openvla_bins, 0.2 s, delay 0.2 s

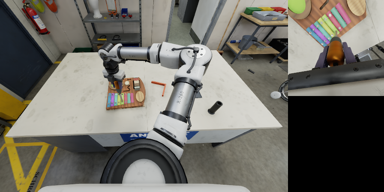R -162 -60 657, 1 62 79, 94 26 -21, 35. Base. Head 0 52. Camera 683, 0 -62 -79

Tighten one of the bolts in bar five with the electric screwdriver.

128 128 128 128 128 128 0 128 128 128 128 128
